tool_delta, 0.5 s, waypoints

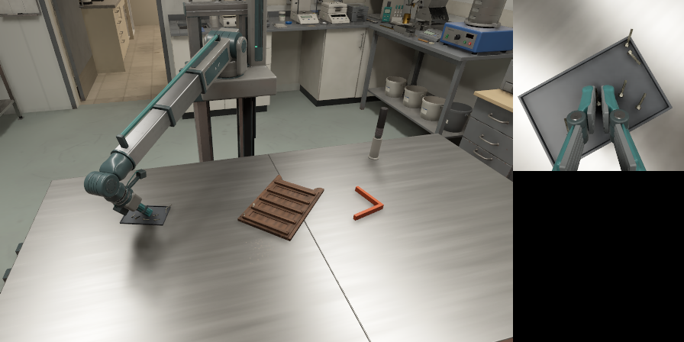R -376 751 895, 28 83 47, 86 0 -51, 6. Base. Camera 773, 0 55 84, 100 0 0

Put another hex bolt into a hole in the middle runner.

R512503489499495500499 B500500500
